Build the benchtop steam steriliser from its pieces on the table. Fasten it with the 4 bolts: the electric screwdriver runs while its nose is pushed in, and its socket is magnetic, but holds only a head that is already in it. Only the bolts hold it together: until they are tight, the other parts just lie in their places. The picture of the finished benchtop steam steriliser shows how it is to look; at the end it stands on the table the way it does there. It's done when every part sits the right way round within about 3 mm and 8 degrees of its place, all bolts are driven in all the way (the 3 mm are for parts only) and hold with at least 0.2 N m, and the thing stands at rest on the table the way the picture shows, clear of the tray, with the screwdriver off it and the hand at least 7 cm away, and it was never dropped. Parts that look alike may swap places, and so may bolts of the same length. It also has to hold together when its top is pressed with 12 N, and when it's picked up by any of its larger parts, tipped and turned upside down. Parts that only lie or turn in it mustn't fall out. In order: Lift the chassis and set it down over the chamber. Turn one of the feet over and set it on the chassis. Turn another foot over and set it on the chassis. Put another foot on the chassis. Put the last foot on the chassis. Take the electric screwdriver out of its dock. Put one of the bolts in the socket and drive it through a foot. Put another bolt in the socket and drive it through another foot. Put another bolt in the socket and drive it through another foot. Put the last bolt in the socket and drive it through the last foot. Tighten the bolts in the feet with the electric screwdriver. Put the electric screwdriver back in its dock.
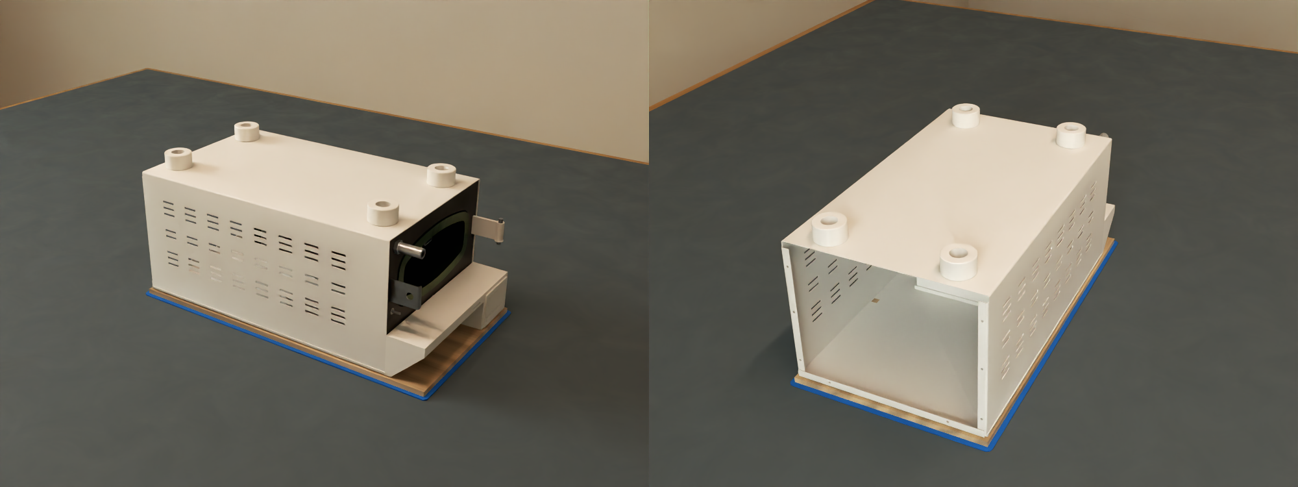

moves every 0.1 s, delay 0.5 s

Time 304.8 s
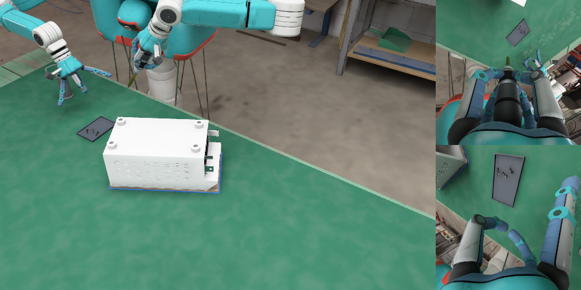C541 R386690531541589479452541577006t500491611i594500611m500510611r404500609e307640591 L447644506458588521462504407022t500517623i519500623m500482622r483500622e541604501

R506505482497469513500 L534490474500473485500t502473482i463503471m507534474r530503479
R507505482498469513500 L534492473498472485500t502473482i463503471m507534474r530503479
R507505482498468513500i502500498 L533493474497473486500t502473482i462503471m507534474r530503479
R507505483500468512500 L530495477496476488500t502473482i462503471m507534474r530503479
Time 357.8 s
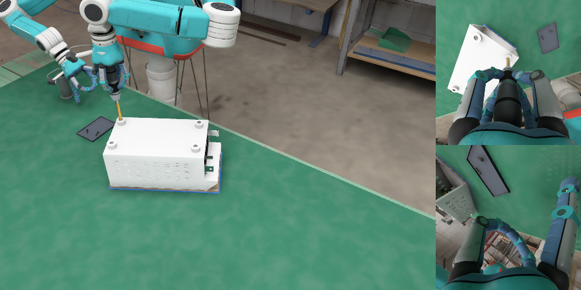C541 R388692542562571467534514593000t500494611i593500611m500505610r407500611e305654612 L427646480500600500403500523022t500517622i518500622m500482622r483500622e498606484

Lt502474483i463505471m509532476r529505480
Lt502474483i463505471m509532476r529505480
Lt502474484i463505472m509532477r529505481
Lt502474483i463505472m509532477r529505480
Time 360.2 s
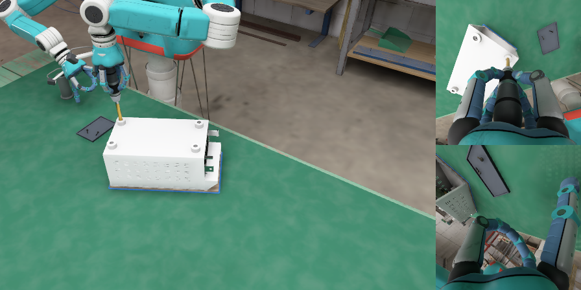C541 R388692542562571467534514593000t500494611i593500611m500505610r407500611e305654612 L427647480499600500403500523022t500517622i518500622m500482622r483500622e498606484

L501503500t502474483i463505471m509532477r529505480
Lt502474483i463505471m509532477r529505480
Lt502474483i463505471m509532477r529505480
L501503501t502474483i463505472m509532478r529505481
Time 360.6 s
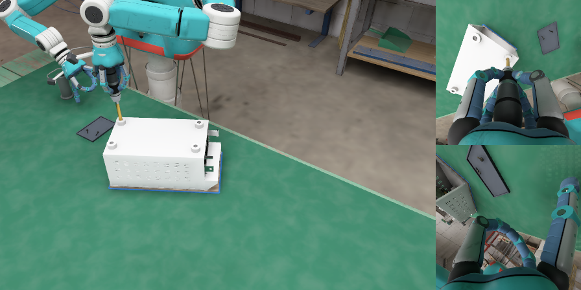C541 R388692542562571467534514593000t500494611i593500611m500505610r407500611e305654612 L427647480499600500403500523022t500517622i518500622m500482622r483500622e498606484

Lt502474483i463505472m509532478r529505481
Lt502474483i463505472m509532478r529505481
L501503500t502474483i463505472m509532478r529505481
Lt502474483i463505472m509532478r529505481
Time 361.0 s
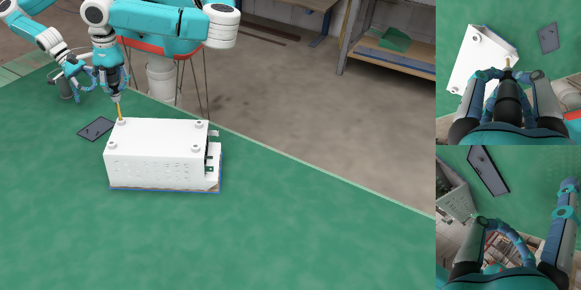C541 R388692542562571467534514593000t500494611i593500611m500505610r407500611e305654612 L427648480499600500403500523022t500517622i518500622m500482622r483500622e498606484

Lt502474483i463505472m509532478r529505481
L501503501t502474482i463505471m509532477r529505480
Lt502474483i463505471m509532477r529505480
Lt502474483i464505472m509532477r529505480
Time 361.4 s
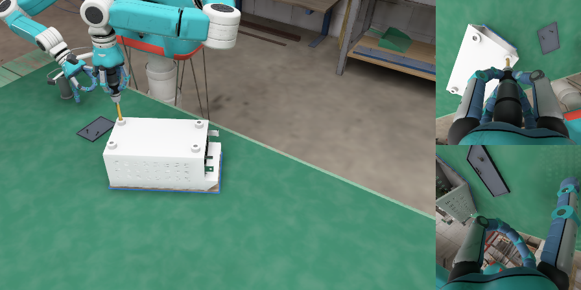C541 R388692542562571467534514593000t500494611i593500611m500505610r407500611e305654612 L427648480499600500403500523022t500517622i518500622m500482622r483500622e498606484

Lt502474483i464505472m509532477r529505480
Lt502474483i464505472m509532477r529505480e497516499
Re499498498 L501501500t502474483i464505472m509532477r529505480
L501499500t502474483i464505472m509532477r529505480
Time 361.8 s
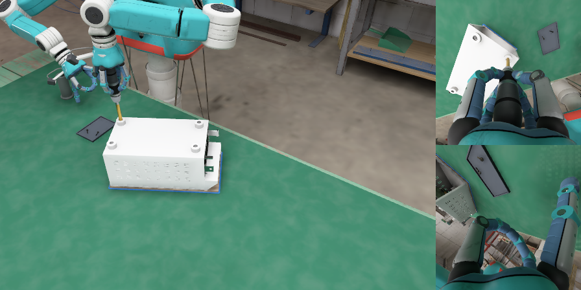C541 R388692542562571467534514593000t500494611i593500611m500505610r407500611e305654612 L427648480499600500403500522022t500517622i518500622m500482622r483500622e498606484

L501493501t500473482m500536474r536500473e501489501
L501487501
L501477500
L501472501m500536473r535500473e499481503
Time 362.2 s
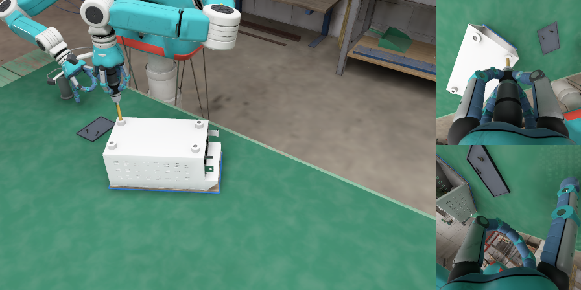C541 R388693542562571467534514593000t500494611i593500611m500505610r407500611e304654611 L427648480499600500403499523022t500517622i518500622m500482622r483500622e498609484

L500474501
L500481501e499484503
L500489500
L501494500
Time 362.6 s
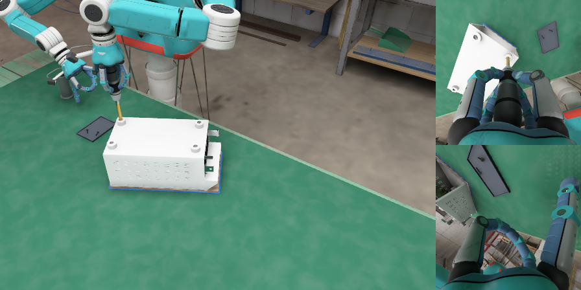C541 R388692542563571467534514593000t500494611i593500611m500505610r407500611e304652612 L427643480500600500403500523022t500517622i518500622m500482622r483500622e498605484

hold
hold
hold
hold
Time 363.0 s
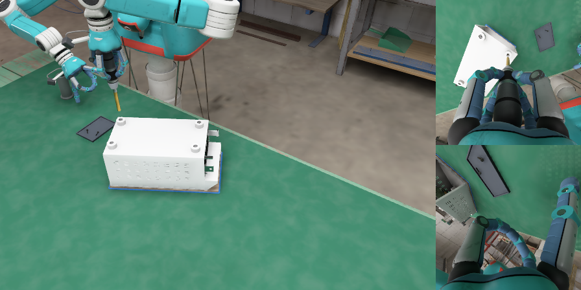C541 R388692542562571467534514593000t500494611i593500611m500505610r407500611e304653611 L427636479500600500403500523022t500517622i518500622m500482622r483500622e498598486

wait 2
R500497501t500503497m500495497 L502498502
R497494503t500509493i497500502m500487490r502500502 L507498502
R493489505t500514487i495500504m500481481r504500503 L514498503500499500500
R488484507t500515486i495500504m500478477r505500504 L524498504500497500500
R486483506498497503500t500514487m500479479 L531497505500496500500
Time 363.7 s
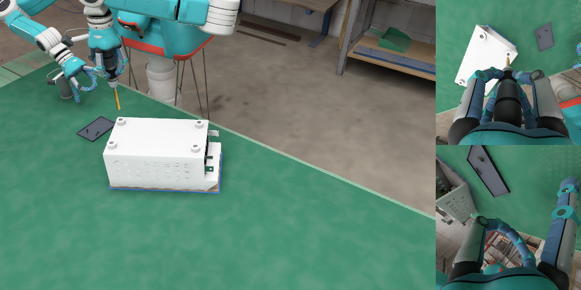C541 R388692542562571467534514593000t500494611i593500611m500505610r407500611e304653611 L427635479500600500403500523022t500517622i518500622m500482622r483500622e497598486

R490487501496492507500t500508493i501500499m500487488r499500499 L535497505500496500500
R495493494493487511500t500499498i506500495m500499497r494500495 L536497505500496500500
R500500487490482515500t500494501i508500494m500506501r492500494 L536497505500496500500
R503504483489478517500 L536497505500496499500
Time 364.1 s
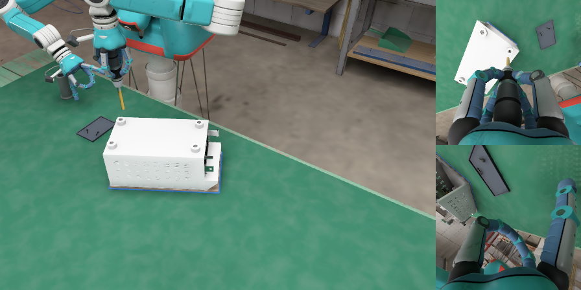C541 R385688544563571467534514593000t500497610i589500614m500504610r410500614e302650614 L433636480500600500402500521022t500517622i518500622m500482622r483500622e503598486

R505504482489476518500i504500497 L537497505500496499500
R505505482489475518500m500503501 L536498504500496500500
R505505483490475517500 L534498504500497500500
R504505483492474516500 L530498504500497500500
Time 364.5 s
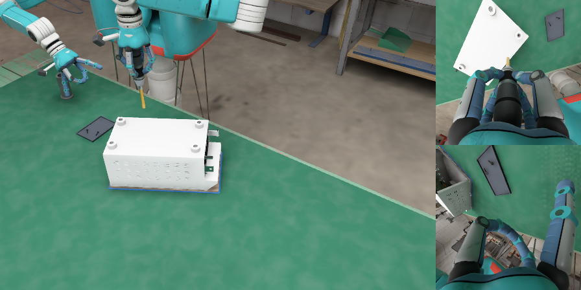C541 R382686540555578471508529595000t500493610i594500611m500506610r405500610e301645609 L450635482500600500401500514022t500517622i518500622m500482622r483500622e519598490

R504505482493473516500 L521497503500498500500
R505505482493473516500 L513497502t500474482
R504506482494473515500 L505497502500499499500
R504506482496472515500
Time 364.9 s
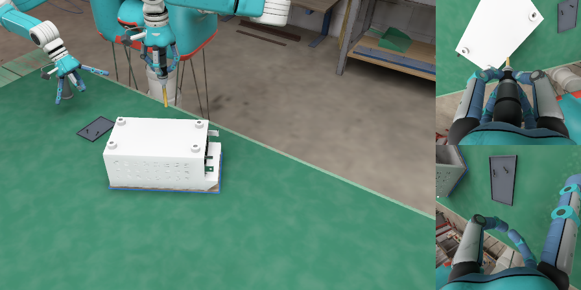C541 R384689533545586476470540587005t500491611i596500609m500509611r404500608e306641594 L464636484500600500400500509022t500517622i518500622m500482622r483500622e533597497

R504505482497471514500
R504505482497471513500 L501498500
R504505482498471513500
R505505482499470512500
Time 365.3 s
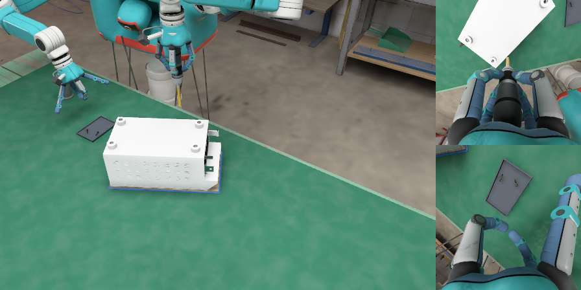C541 R385693525532593484430535562006t500491611i596500609m500510611r404500608e313637581 L470635484500600500400500507022t500517622i518500622m500482622r483500622e539596501

R505505483501470511500
R504506483502471511500
R504508485502474510500 L500497501
R504508488502479507500
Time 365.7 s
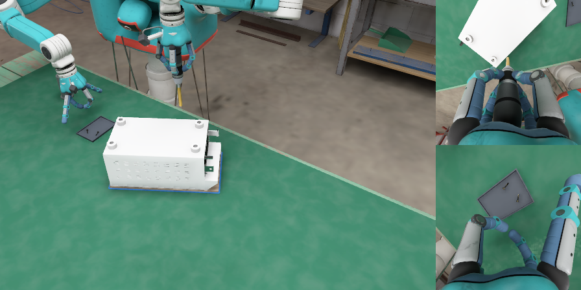C541 R387696516516598492403517518006t500491611i596500609m500510611r404500608e323633569 L470635484501600500400501507022t500517622i518500622m500482622r483500622e539596501

R502507493501487504500
R500505497500494502500
hold
hold
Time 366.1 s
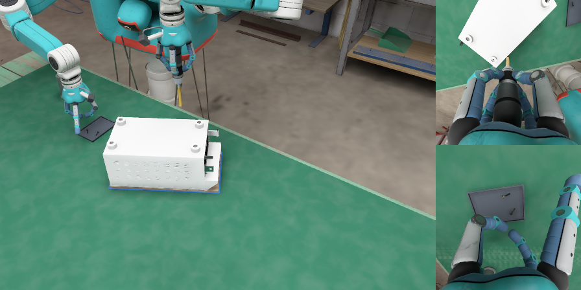C541 R388700510504600499402504482006t500491611i596500609m500510611r404500608e335631560 L470635484501600500400501507022t500517622i518500622m500482622r483500622e539596501

R501498501500500500500
hold
hold
hold
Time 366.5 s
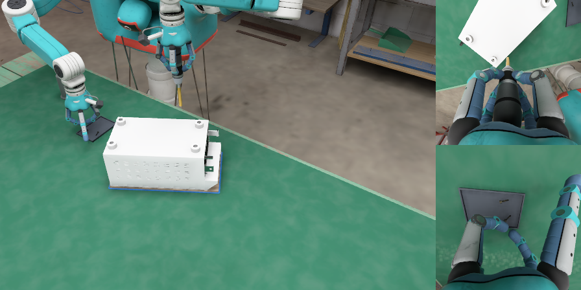C541 R388702508500600500405500469006t500491611i596500609m500510611r404500608e339631558 L470635484501600500400501507022t500517622i518500622m500482622r483500622e539596501

hold
hold
hold
Lm500536472
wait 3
R500501501
R500505501
R500511501
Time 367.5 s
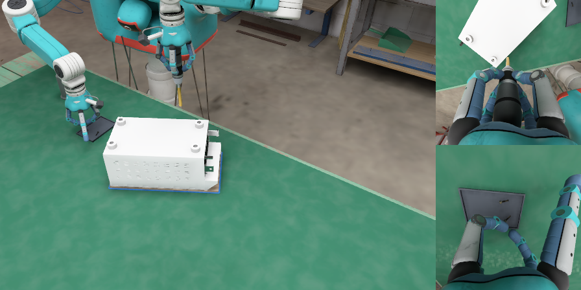C541 R388702508500600500405500469006t500491611i596500609m500510611r404500608e340631558 L470635484501600500400501507022t500517622i518500622m500482622r483500622e539596501

R500515501
R500515501
R500512501
R500507501
R500504500
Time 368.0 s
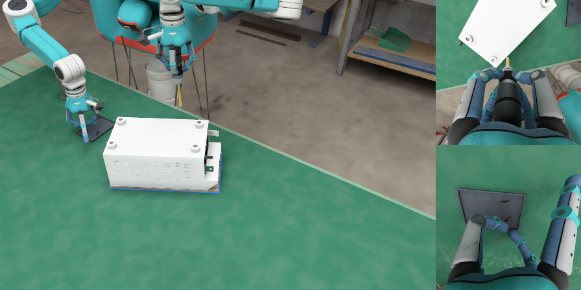C541 R388705508500600501405500469006t500491611i596500609m500510611r404500608e340633558 L470635484501600500400501507022t500517622i518500622m500482622r483500622e539596501

R501502500
R501500501
hold
hold
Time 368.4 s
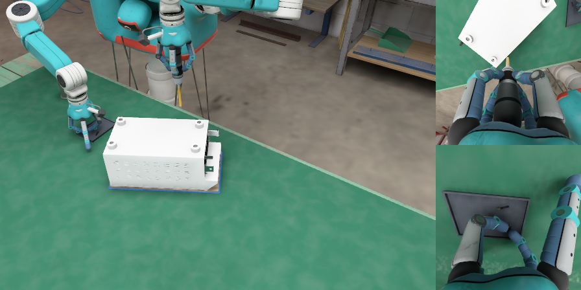C541 R388711508500600501405500469006t500491611i596500609m500510611r404500608e341636559 L470635484501600500400501507022t500517622i518500622m500482622r483500622e539596501

hold
Rm500500501
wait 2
R501501501
Rt500505500m500495500
hold
Lt500474483m501536472
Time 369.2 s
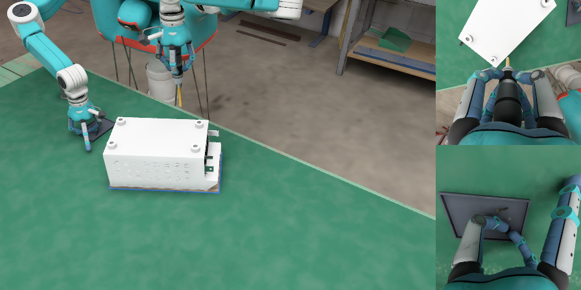C541 R388712508500600500405500469006t500491611i596500609m500509611r404500608e342637559 L470635484501600500400501507022t500517622i518500622m500482622r483500622e539596501

Rt500501500m500499500 Lm501536472
Rt500502499i499500500m500497498r501500501 Lm501536472
Rt500503497i497500502m500495496r503500502 Lm501536472
Ri496500503r504500504 Lm501536472
Rt500502498i498500502r504500503 Lm501536472
Rt500503498i499500501r505500504 Lm501536472
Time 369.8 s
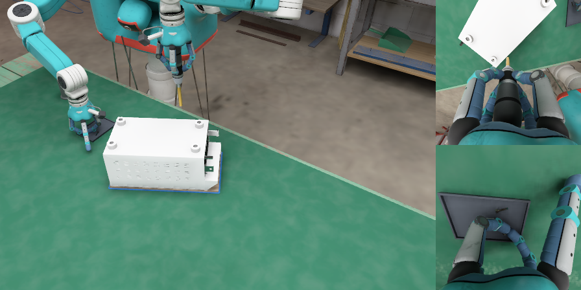C541 R388712507500600500405500469000t500495611i596500609m500506611r404500608e342637559 L470635484501600500400501507022t500517622i518500622m500482622r483500622e539596501

Ri499500501m500494496r505500504e500497499 Lm501536472
Rt500504497i498500502r505500504 Lm501536472e501497502
Ri496500502m500493495r506500504 Lm501536472
Rt500505497i496500503 Lm501536472
